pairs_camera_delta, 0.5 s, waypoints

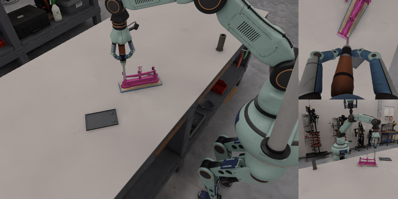R -122 -199 1032, -1 67 74, 26 72 -65, 23, tips 0 -25 144, 14 7 142, -15 7 142. Base. Camera 836, -1 -69 -73

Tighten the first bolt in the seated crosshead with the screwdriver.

position x=+0 y=-1 z=-2 rotation rx=-0.3 ry=+0.8 rz=+0.3 grip=-15 thumb thumb_x=-1 thumb_y=+29 thumb_z=-17 index index_x=-16 index_y=-15 index_z=-13 middle middle_x=+19 middle_y=-18 middle_z=-15 | base forward=+0 left=+0 turn_left=+0.0
